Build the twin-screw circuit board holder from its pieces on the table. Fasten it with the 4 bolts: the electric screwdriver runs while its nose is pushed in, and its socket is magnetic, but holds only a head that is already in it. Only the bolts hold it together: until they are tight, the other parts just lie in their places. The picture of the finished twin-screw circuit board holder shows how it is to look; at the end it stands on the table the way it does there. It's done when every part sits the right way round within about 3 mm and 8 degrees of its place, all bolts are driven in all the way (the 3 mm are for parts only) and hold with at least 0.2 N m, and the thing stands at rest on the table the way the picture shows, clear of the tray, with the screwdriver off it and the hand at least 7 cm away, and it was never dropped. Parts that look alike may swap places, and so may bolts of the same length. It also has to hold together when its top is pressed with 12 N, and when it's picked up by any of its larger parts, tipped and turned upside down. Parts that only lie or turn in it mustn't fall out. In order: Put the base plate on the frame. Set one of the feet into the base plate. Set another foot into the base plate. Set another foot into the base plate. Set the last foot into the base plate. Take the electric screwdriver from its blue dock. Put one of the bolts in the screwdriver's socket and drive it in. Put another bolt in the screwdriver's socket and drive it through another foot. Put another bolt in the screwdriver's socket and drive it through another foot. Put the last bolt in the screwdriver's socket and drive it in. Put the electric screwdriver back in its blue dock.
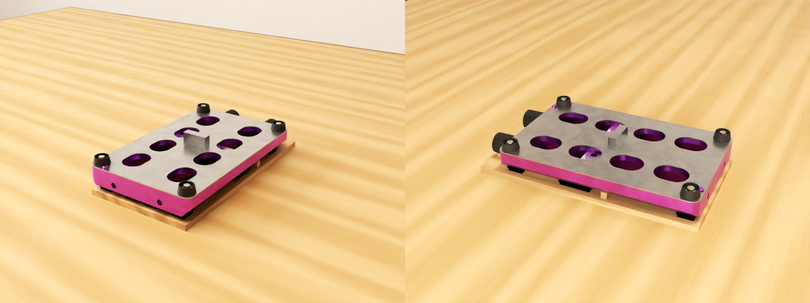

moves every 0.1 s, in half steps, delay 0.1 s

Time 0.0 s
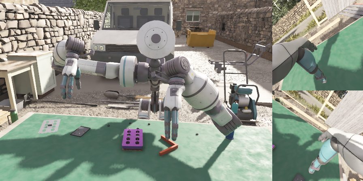C519 R419590507500600500487500401119t521487652i530630654m506630655e364577624 L535605437500600500513500599119t521514652i530370654m506370654e618627491

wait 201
R500496500 L500496500
R500484500 L500484500e499486502
R499468502e503460510 L499468502e496470505
R501454503e503440514 L501452503e495456507
R501446503e505426515 L501444503e495450509
R502438501e506414517 L502436501498500499500e495442509
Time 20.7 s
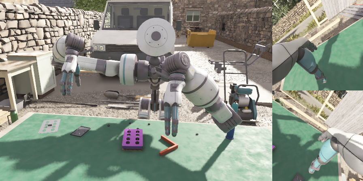C519 R418585507500600500487500401119t521487652i530630654m506630655e364570626 L535599437500600500513500599119t521514652i530370654m506370654e618622491

R500430500498500499500e506406519 L501430498e492436510
R500426500e506400519 L500428500e491432512
R500426500e506398517 L500426500e490430515
R500430500e503400514 L500428500e490432520
R498434499e500406511 L500434500e490436522
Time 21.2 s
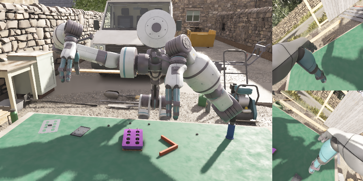C519 R419569507500600499487499401119t521487652i530630654m506630655e367546630 L535583437500600499513501599119t521514652i530370654m506370654e616606492

R498444499e498414510 L498446499e488446526
R498458499500500500500e495428507 L498460499e489458528
R500472500e492444504 L499474497502500501500e489472528
R501488498e491464501 Le493484525
R499498497 L501502498e495496519
